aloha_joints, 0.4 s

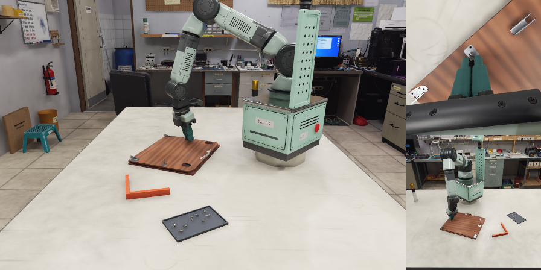R joints -28 56 10 110 -41 31 -12, 349 168 36, -2 -27 -96, -100 9 0, 6. Camera -596 1012 487, 67 -66 -33, -70 -72 1
[-0.494, 0.980, 0.170, 1.922, -0.721, 0.549, -0.208, 0.07]

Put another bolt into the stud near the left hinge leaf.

[-0.495, 0.987, 0.167, 1.919, -0.724, 0.544, -0.205, 0.08]
